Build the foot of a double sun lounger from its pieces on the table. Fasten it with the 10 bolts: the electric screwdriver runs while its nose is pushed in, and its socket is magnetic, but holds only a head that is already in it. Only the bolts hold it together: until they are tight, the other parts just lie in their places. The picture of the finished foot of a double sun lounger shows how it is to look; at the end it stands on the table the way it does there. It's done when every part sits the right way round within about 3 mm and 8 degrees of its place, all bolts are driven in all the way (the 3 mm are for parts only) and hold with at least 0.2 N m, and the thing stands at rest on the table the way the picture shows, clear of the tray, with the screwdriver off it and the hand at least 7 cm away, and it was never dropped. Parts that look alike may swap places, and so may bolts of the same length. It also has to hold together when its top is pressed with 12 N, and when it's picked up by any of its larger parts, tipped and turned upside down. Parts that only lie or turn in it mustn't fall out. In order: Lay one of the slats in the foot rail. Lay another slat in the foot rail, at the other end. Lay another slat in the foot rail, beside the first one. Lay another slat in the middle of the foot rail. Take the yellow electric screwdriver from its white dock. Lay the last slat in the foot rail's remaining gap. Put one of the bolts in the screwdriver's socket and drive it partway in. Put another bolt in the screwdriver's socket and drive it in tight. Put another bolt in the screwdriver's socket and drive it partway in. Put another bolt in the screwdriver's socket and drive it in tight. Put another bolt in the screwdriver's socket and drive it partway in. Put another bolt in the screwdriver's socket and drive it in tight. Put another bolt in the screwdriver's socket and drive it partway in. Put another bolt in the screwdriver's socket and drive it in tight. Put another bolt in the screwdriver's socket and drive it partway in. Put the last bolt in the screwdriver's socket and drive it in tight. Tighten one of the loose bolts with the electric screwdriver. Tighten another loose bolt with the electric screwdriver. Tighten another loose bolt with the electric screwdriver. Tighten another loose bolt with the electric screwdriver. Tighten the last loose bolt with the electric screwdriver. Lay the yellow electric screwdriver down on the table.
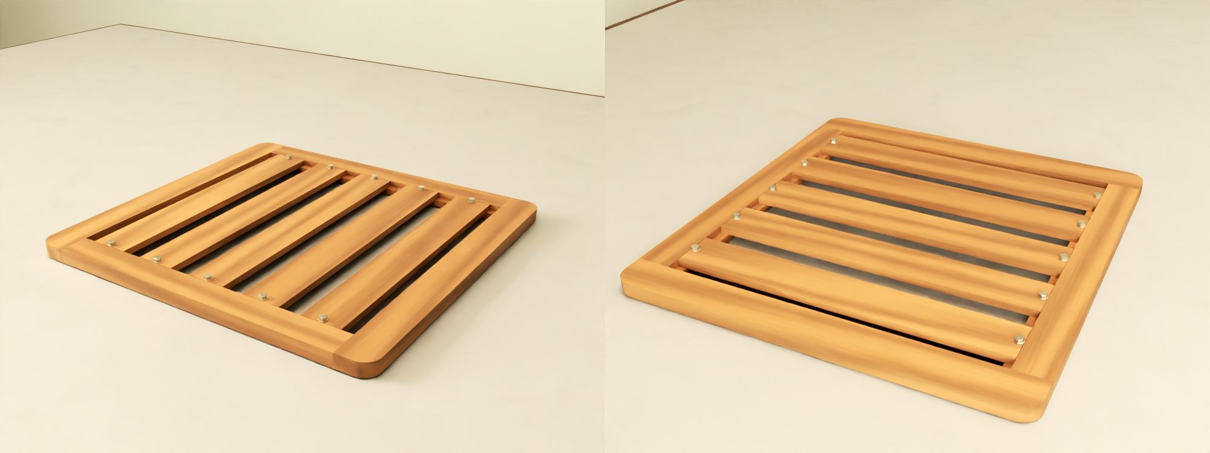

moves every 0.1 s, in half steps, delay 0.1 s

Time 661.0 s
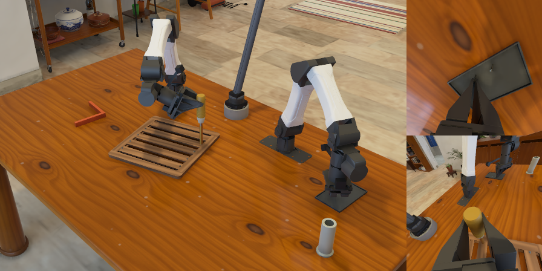C532 R504705638590540480479499402031 L609751566505600494599495491006

hold
hold
hold
hold
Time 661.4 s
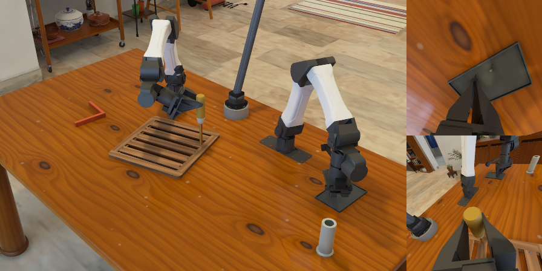C532 R504705638590540480479500402031 L609751566505600494599495491006

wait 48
R500504500 L500502500
R498510499503500503500 L499496502500502500500
R497520500505500507500 L499492502500508500500
R496530499506502511500 L499488504500524500500
R494538500507502514500 L499486504501546498500
